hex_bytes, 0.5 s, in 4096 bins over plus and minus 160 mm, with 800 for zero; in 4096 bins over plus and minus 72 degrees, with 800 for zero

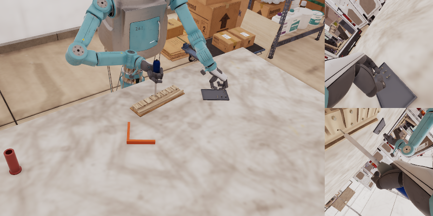R 35 880 1273, 27 4 -96, 96 1 27, 0, tips 37 63 103, 20 34 73, 5 33 72. L 367 1014 1398, -2 100 -3, -100 -1 8, 0, tips 18 -36 106, 18 -58 108, 6 -44 74. Base. Camera 1060, 4 64 77, 100 -6 0

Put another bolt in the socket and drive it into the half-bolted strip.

8098007F9800800800FFF8008008008008008008008008008087F68228107E07CEFFF800800800800800800800800800800800800
